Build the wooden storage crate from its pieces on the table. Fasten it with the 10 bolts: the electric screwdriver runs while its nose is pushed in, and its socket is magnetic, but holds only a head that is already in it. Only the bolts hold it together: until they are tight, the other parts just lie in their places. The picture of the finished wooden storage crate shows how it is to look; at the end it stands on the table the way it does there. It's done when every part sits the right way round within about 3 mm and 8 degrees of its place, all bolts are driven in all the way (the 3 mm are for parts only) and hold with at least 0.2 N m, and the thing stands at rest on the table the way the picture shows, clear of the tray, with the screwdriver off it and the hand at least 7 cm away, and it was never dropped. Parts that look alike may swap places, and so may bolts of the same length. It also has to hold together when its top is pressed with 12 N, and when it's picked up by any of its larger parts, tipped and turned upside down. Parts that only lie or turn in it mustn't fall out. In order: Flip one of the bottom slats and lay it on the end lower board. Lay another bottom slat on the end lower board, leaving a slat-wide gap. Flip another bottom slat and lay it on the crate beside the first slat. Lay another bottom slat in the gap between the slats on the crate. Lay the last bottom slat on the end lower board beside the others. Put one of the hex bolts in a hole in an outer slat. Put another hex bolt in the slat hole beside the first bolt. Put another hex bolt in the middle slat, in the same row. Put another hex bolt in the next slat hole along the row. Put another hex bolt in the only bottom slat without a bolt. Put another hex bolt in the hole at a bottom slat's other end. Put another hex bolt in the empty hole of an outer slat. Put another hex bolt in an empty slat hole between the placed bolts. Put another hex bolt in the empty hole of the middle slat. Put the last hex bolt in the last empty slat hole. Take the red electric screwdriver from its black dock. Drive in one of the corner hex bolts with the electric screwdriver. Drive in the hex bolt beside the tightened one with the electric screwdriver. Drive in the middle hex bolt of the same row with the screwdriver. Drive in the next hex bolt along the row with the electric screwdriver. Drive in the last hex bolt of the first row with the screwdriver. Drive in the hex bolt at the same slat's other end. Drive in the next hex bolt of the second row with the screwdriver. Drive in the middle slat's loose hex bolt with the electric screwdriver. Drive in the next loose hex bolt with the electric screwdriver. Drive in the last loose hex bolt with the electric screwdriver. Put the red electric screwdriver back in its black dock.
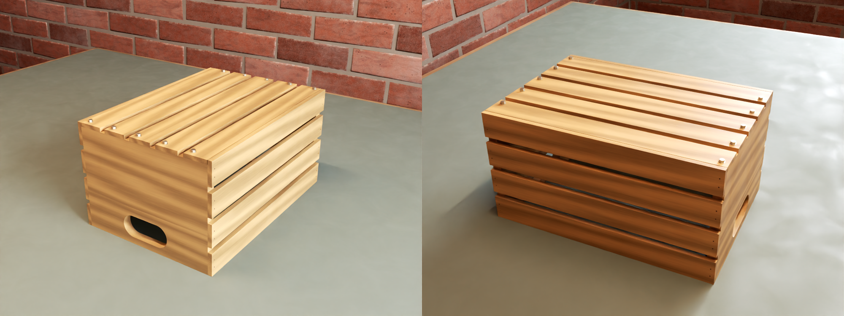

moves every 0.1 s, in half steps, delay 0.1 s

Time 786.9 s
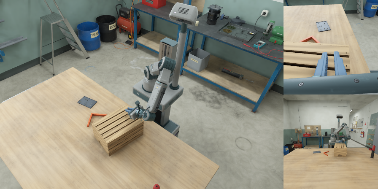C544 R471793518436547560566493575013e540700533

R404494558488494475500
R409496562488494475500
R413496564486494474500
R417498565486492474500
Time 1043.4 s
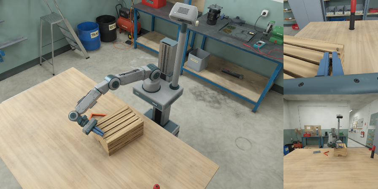C544 R438799462586530458455503411006e448752544

hold
hold
hold
hold
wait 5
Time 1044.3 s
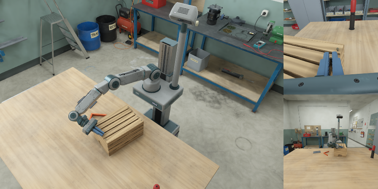C544 R438799462586530458455503411006e448752544

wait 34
R500502500
R500504500
R500506500
hold
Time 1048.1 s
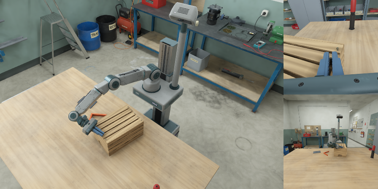C544 R438799462586530458455503411006e448752544

R500502500500500500514
R500500500500500500507
hold
hold
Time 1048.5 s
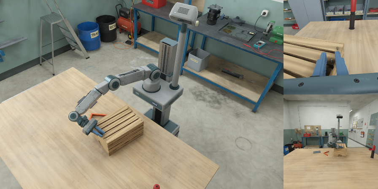C544 R438800462586530458455503411013e448752544

hold
hold
hold
hold
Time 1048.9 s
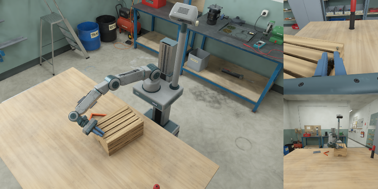C544 R438800462586530458455503411013e448752544

hold
hold
hold
hold
hold
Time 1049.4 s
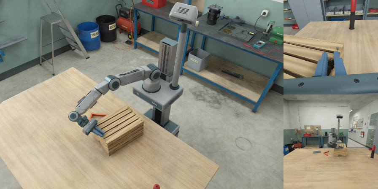C544 R438800462586530458455503411013e448752544

hold
hold
hold
hold
